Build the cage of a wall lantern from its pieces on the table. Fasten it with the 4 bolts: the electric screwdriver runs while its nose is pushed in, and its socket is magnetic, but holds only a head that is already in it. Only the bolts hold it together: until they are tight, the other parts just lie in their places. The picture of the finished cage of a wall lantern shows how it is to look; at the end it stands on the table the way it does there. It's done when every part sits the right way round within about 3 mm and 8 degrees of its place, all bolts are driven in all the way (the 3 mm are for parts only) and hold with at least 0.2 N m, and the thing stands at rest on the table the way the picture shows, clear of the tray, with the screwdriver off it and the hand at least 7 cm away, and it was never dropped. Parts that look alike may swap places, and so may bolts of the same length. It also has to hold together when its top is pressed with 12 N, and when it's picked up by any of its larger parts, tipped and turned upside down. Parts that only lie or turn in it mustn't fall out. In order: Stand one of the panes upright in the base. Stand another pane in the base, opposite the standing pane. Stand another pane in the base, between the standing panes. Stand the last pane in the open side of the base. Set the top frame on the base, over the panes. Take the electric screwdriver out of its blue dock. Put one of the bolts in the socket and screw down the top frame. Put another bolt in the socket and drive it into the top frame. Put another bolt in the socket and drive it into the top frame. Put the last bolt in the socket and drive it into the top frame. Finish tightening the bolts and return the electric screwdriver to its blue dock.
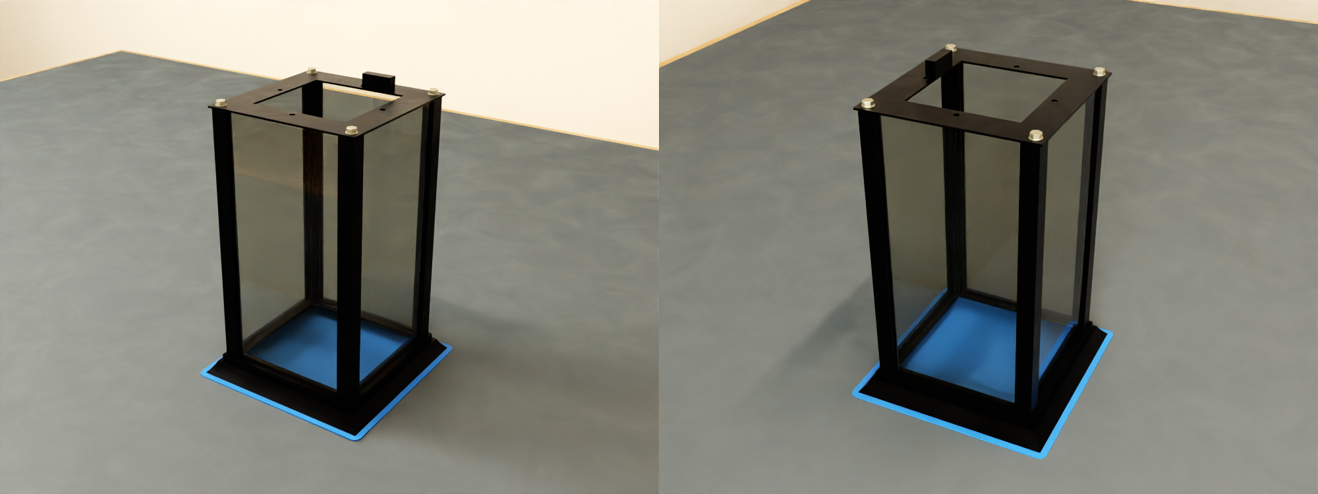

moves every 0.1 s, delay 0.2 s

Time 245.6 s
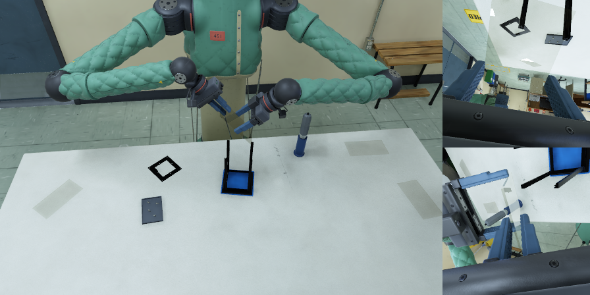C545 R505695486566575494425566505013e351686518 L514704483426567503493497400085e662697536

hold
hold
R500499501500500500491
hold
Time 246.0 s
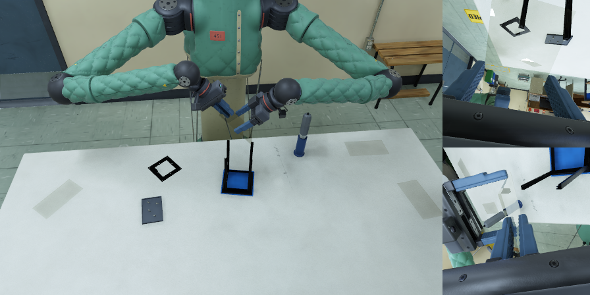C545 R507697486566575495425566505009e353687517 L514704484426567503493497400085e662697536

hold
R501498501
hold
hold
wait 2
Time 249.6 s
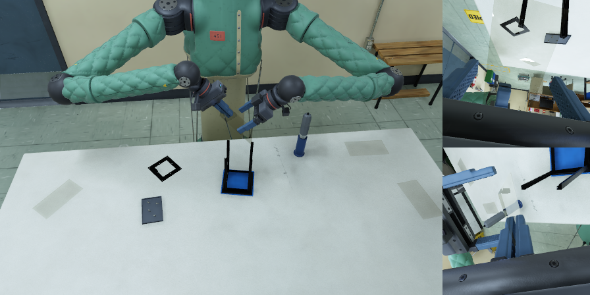C545 R507697485566575495425566505002e353687517 L518701483426568503493497400102e665695538

R500498500500501501500 L541474498500500498500
R499497499501501503500 L543487499501499496500
R499495497503502506500 L545502499501499495500e518491524
R499494495505503510500 L546515500500500493500
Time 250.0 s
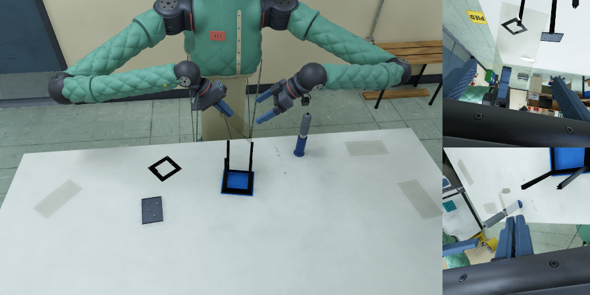C545 R507697485565575495425566505002e353687517 L534689482427568503493497400105e673688545

R498493493506504512500 L547522500500499492500
R498493492506505514500 L547525500501499492500
R498492492506506515500 L548526501501499491500
R498492491506506515500 L548526502500499491500
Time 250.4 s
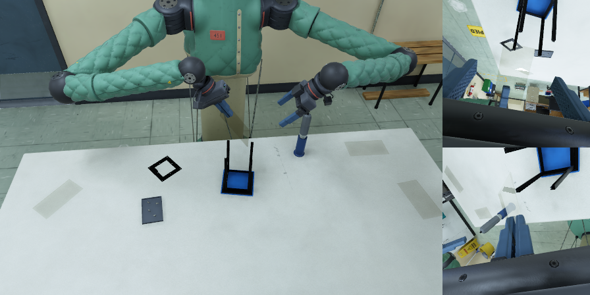C545 R507695483555584498417555513002e358682511 L554694481434575502494498400105e681685558

R498494492506506515500e525480480 L547527504500499491500
R499495492506506515500 L546526506500499491500
R499496492505505514500 L545526507500498491500e511494524
R499497492504505513500 L544525508500498491500
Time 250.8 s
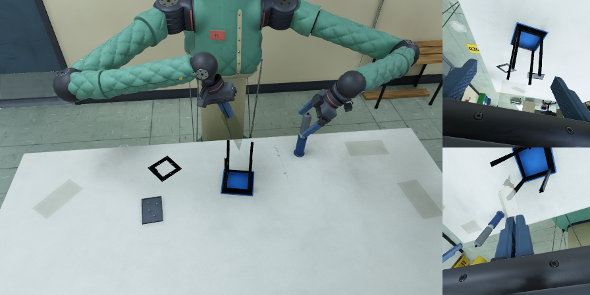C545 R506693479535594502409533525002e368672503 L575706481443582502496499400105e688684571

R498498493504505513500 L543524509500499491500
R499498494503505512500 L544525511500499491500
R499499495502504509500 L545526514500499491500
R499499497502503507500 L545525516500498490500
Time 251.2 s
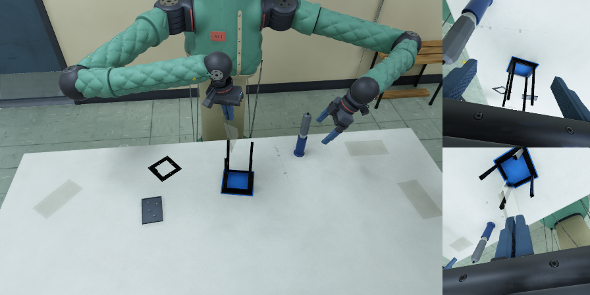C545 R506692475515599507407512534002e378666496 L595717484454589501498500400105e694681584

R499499498501502505500 L543525518500498490500
R499499499500501503500 L541525519500499491500
L541525521499499491500e505490526
L540524522499498491500
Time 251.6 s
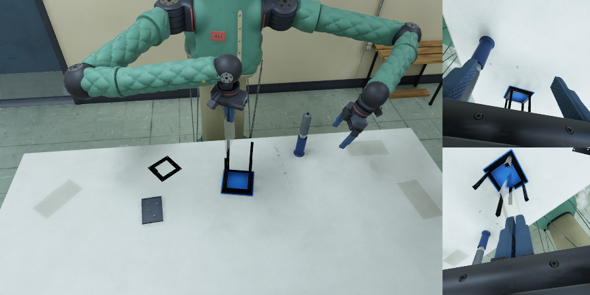C545 R507692473504599510408500538002e383663493 L615729490467594500500500400105e697678597

L540524523500498491500
L541526525500499491500
L540525526499499491500
L539525528499498491500
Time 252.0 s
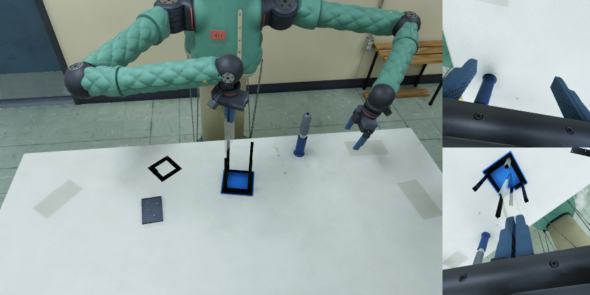C545 R506692473503599510408499539002e383662493 L633740499479598499502499400105e700672611

L538523528500498492500
L536522526500499492500
L532520524499499492500
L527516521499499493500
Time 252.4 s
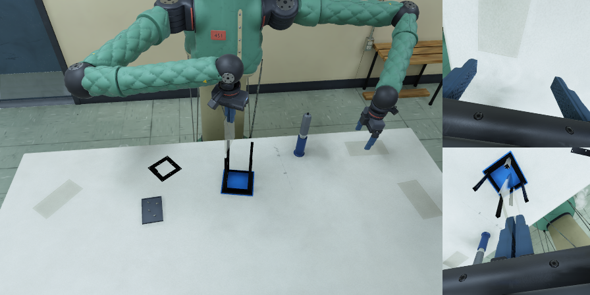C545 R507692473503599510408499539002e383662493 L650751511491600498504498400105e701666624

L519510516500499495500
L512506511
L505502505
L501500502500500499500
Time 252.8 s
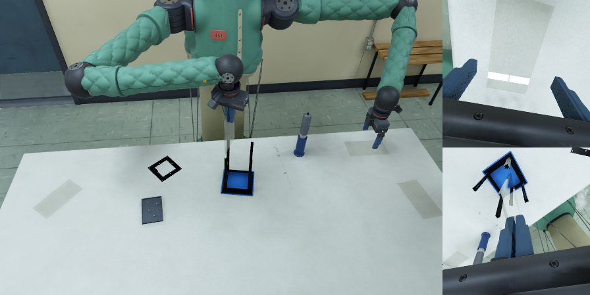C545 R506692473503599510408499539002e383662493 L662759519500600497505497400105e701662632

hold
hold
R499498501
hold
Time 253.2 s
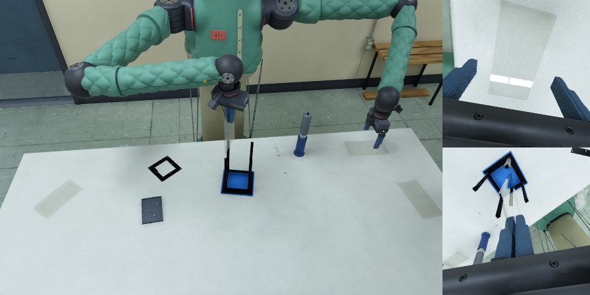C545 R506692473503599510408499539002e383662493 L664760520502600497505497400105e701661633

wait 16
R499499501
R499500501
R499502501
R498504500501500500500
R498506500
R498506500
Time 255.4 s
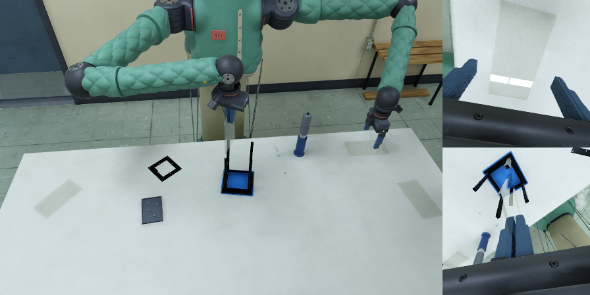C545 R507693473503599510408499539002e384662493 L664760520502600497505497400105e701661633

R498505500500500499500
R498504500
R498502499
R499500498
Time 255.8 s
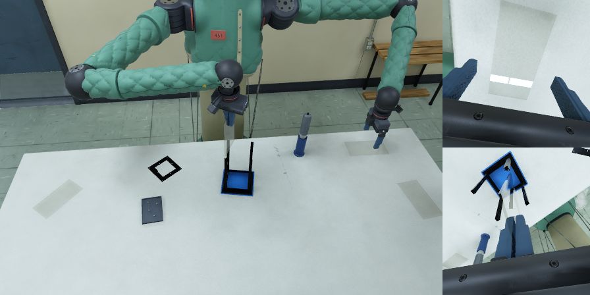C545 R506696472504599511408499539002e383664493 L664760520502600497505497400105e701661633

R499499498 L500498501
R499498499
R499498499500499500500
R499498499499498500500
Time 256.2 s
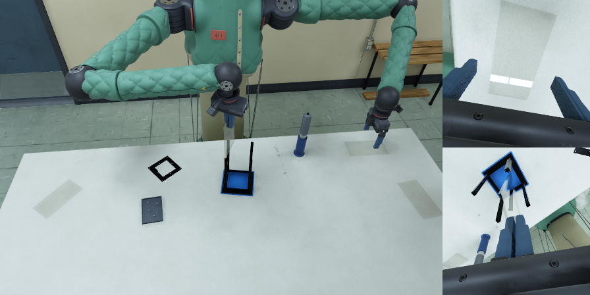C545 R506697471504599512408499539002e383665493 L664760520502600497505497400105e701661633

R499498499499496501500
R498498500499492501500
R498498501500489501500
R497498501500487502500e507497496
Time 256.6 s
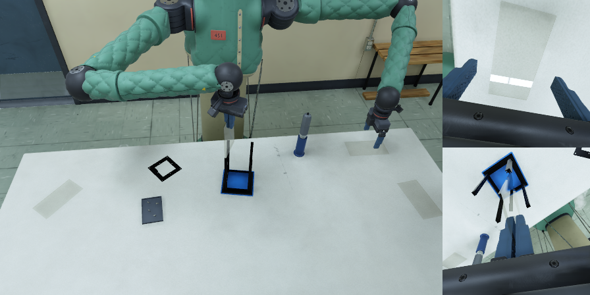C545 R506697471503599512407499536002e384665493 L664760520502600497505497400105e701661633

R497499501499486502500
R497499501499487502500e506492497
R497498501498489501500e504485498
R497499502497493501500e502484499 Le500503494
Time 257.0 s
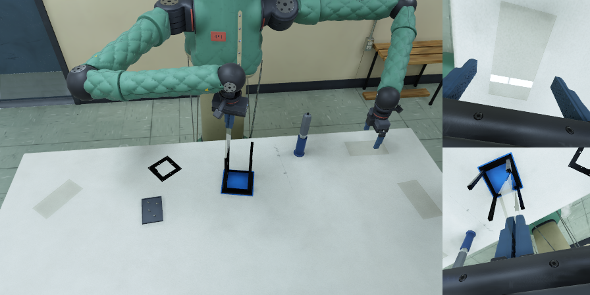C545 R506697471498599513402496518002e385664492 L664760521502600497505497400105e701662633

R498501502496496500500
R499501502496499500500
R499498502496500500500
R499500502496500500500
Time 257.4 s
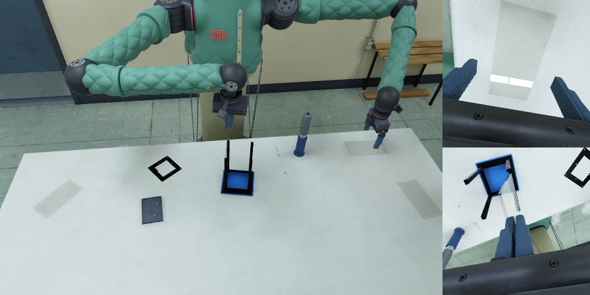C545 R505698472495599512400494507002e385659492 L664760521502600497505497400105e701662633

R499500501497501500500
R499500501
hold
R499501500498502499500
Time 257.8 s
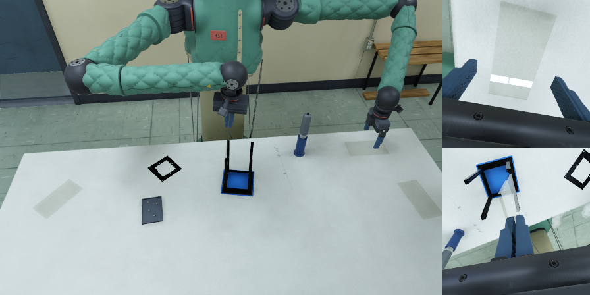C545 R505698472495599509400494507002e385658492 L664760521502600497505497400105e701661633

hold
R499501501
R498500501497501499500
R498501501
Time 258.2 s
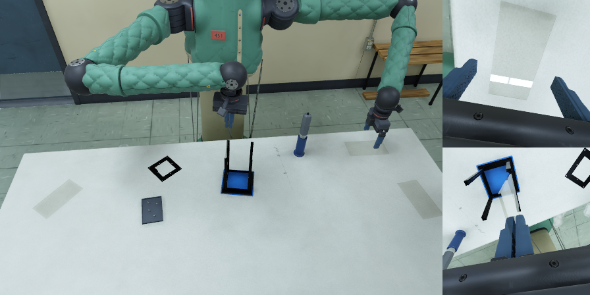C545 R505698472495599509401494509002e385658492 L664760520502600497505497400105e701661633

R497500501498501498500
R497500502497500498500e497500501
R497500502497500498500 Le500504495
R497499502e499500500
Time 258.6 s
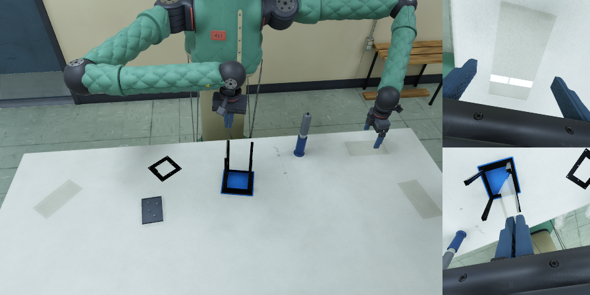C545 R505699473496600507401495509002e383659493 L664760521502600497505497400105e701661633

R498500501498499499500 Le500508497
Re502497499
R499501501
hold
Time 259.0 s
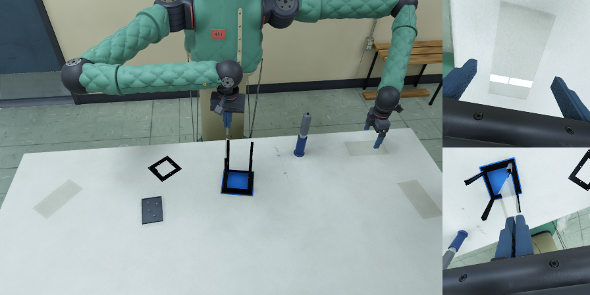C545 R504698473499600505400498508002e381659494 L664760520502600497506497400105e701660633

hold
hold
hold
hold
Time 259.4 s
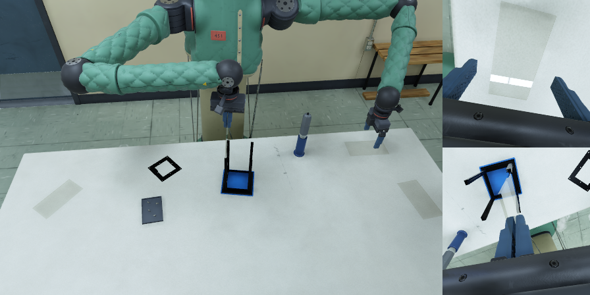C545 R504699473499600505400498508002e381658494 L664760521502600497505497400105e701661633

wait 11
R499499501
R499500501
R499501502498500500500
R498502503497500499500
R498505503497500499500
R499510503
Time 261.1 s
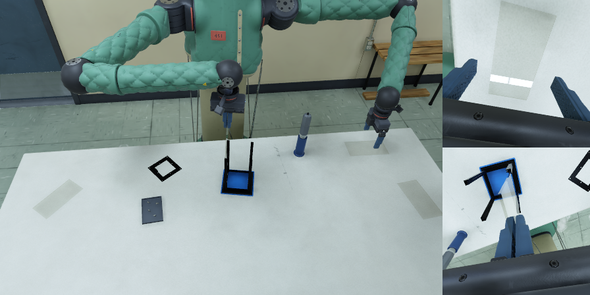C545 R504700474498600504400498508002e381659494 L664760520502600497505497400105e701661633

R499516502498500500500
R499522501
R499529501
R499535500
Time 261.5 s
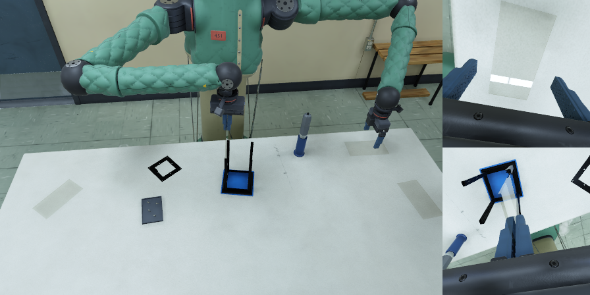C545 R504704475499600501400499508002e380661495 L664760520502600497505497400105e701661633

R499539501
R499541501
R499540501
R499537501
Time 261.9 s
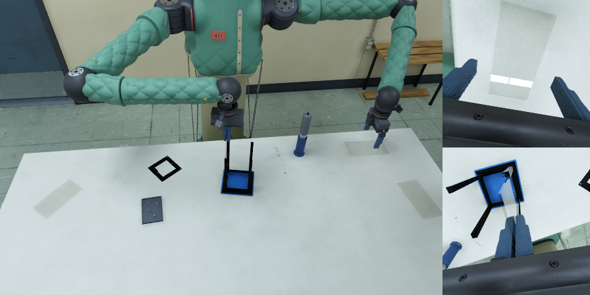C545 R504719475499600501400499508002e380669495 L664760521502600497505497400105e701661633

R499530501 L499498501
R499522501
R499514501
R499509501
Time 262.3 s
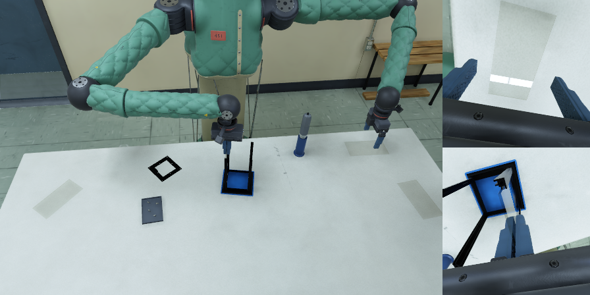C545 R504735475499600501400499508002e380679496 L664760520502600497505497400105e701661633

R499505501
R499502501
R499501501
hold
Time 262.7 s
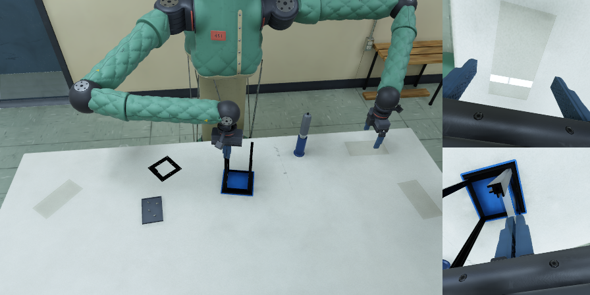C545 R504741475499600501400499508002e380681496 L664760520502600497505497400105e701661633

hold
hold
Re506555509
hold
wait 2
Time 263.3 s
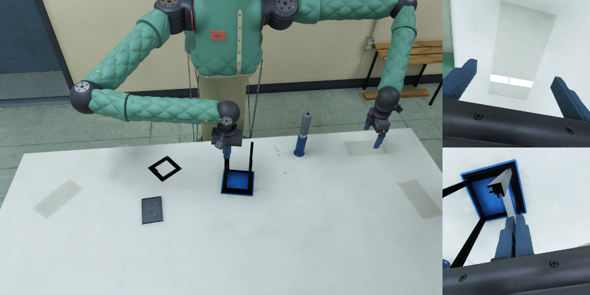C545 R504740475499600501400499508002e380687497 L664760520502600497505497400105e701661633

hold
hold
hold
hold
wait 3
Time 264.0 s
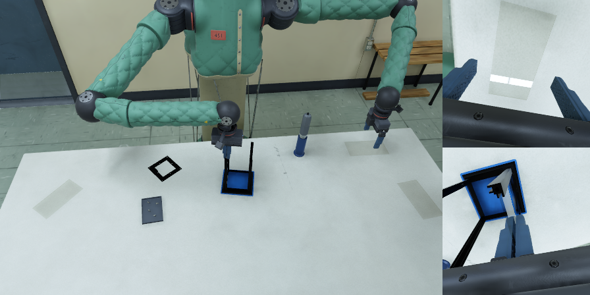C545 R504741475499600501400499508002e381695499 L664760520502600497505497400105e701661633

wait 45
R499501501500500500516
hold
hold
hold
R499498501
R499493501
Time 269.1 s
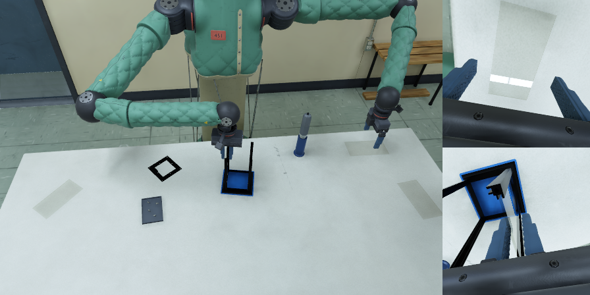C545 R504741475499600501400499508018e381695499 L664760520502600497505497400105e701661633

R499486501
R499474501
R499463501500500500504
R499455501
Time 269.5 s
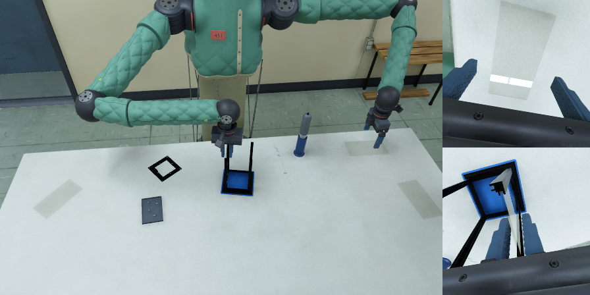C545 R504737475499600501400499508018e381694499 L664760520502600497505497400105e701661633

R498448501500500499509e503476493 L499499501500500500503
R496448504499500495500 L499505501
R494451508499500490509 L498512500499500500495
R489454512499500482500 L497520500
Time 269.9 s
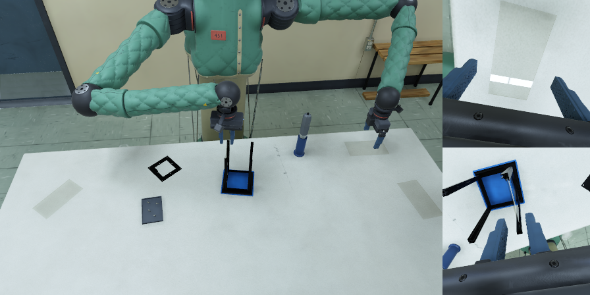C545 R504721475500600501400500508027e381685496 L664760520502600497505497400105e701661633

R486458516498499476507 L496525501
R483461518498499472500 L496523501
R482463519498499471500e449512543 L498517501
R484467517498499474500 L500510500
